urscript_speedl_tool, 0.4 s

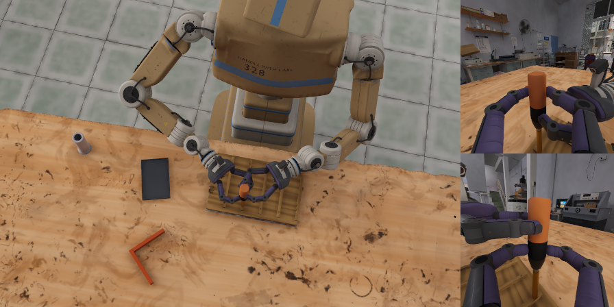R 82 1596 483, 67 0 -74, -74 0 -67, 23, tips 0 -20 130, 0 20 130. L 82 1555 489, -89 0 -46, -46 0 89, 23, tips 0 21 144, 0 -19 145. Base. Camera 1742, 2 93 37, 100 -2 0

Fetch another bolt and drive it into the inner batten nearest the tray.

speedl(in_tool([-0.004, -0.001, 0.000, 0.00, 0.00, 0.00]), a=5) # right
rq_move(238) # right
set_thumb([0.000, 0.000, 0.000]) # right
set_index([0.000, 0.000, 0.000]) # right
speedl(in_tool([-0.001, -0.002, -0.002, 0.00, 0.00, 0.00]), a=5) # left
rq_move(238) # left
set_thumb([0.000, 0.000, 0.000]) # left
set_index([0.000, 0.000, 0.000]) # left
set_base([0.000, 0.000, 0.000])
